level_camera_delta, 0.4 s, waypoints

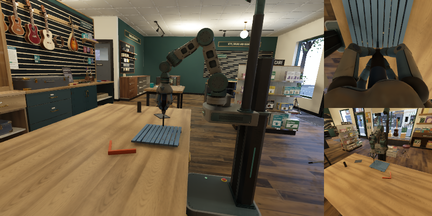R 20 235 1119, -1 100 0, -57 0 82, 25, tips 0 -23 155, 22 0 156, 0 21 155, -22 0 156. Base. Camera 398, 1 21 98, 100 -4 0

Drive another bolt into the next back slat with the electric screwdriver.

R500507500500500500485t501514493i471500482m504475485r526499485 B500500500
